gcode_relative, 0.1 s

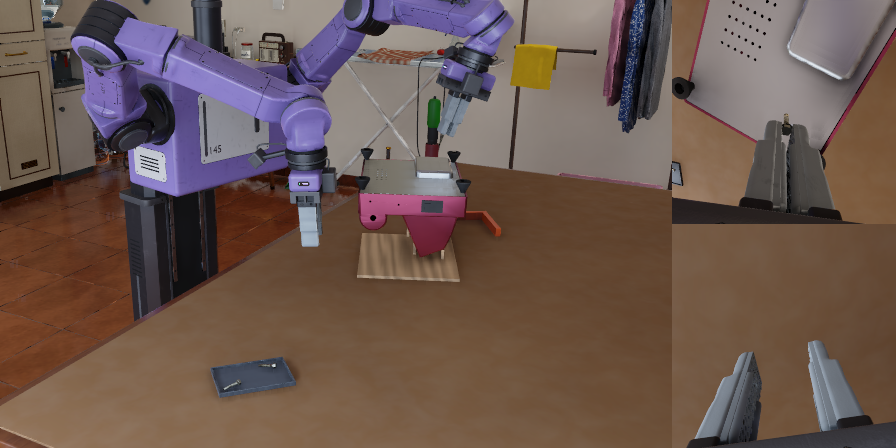R 520 -184 156, 1 9 -100, -57 82 7, 38. L 568 152 295, -22 -22 -95, 62 72 -31, 6. Base. Camera 1325 -1069 587, -61 72 -33, 76 65 1

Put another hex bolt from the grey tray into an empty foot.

T1 G91 G1 X8.1 Y-20.5 Z-9.7 A-1.2 B1.7 C-0.7 S37.6
T2 G91 G1 X7.1 Y-2.3 Z-2.9 A2.1 B-0.9 C5.5 S0.0
